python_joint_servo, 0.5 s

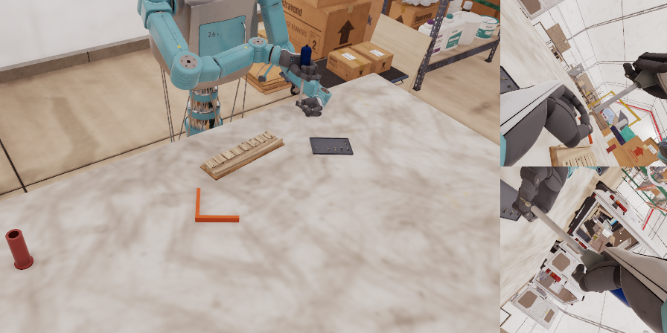R joints 75 11 -90 108 -19 -63 -3, 539 104 288, 100 -5 -5, 5 100 -1, 0, tips 37 63 103, 20 34 73, 6 33 72. L joints 14 13 -5 76 123 -59 -11, 484 106 132, -10 -96 24, -100 10 -2, 0, tips 18 -39 106, 19 -52 108, 7 -44 70. Torso joints 291. Base. Camera 1548 -922 1060, -61 47 -64, 57 82 6
right.servo_j([1.307, 0.193, -1.572, 1.891, -0.325, -1.098, -0.059])
right.gripper.move(0.000)
right.move_thumb(0.037, 0.063, 0.103)
right.move_index(0.020, 0.034, 0.073)
right.move_middle(0.006, 0.033, 0.072)
left.servo_j([0.240, 0.218, -0.092, 1.329, 2.142, -1.035, -0.185])
left.gripper.move(0.000)
left.move_thumb(0.018, -0.039, 0.106)
left.move_index(0.019, -0.052, 0.108)
left.move_middle(0.007, -0.044, 0.070)
torso.move(0.291)
base.move(0.000, 0.000, 0.000)

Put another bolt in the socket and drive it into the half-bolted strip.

right.servo_j([1.309, 0.193, -1.570, 1.894, -0.316, -1.099, -0.061])
right.move_thumb(0.035, 0.066, 0.102)
right.move_index(0.022, 0.047, 0.056)
right.move_middle(0.005, 0.044, 0.057)
left.servo_j([0.228, 0.225, -0.092, 1.363, 2.138, -1.021, -0.165])
left.move_thumb(0.018, -0.040, 0.106)
left.move_index(0.019, -0.051, 0.107)
left.move_middle(0.007, -0.044, 0.069)
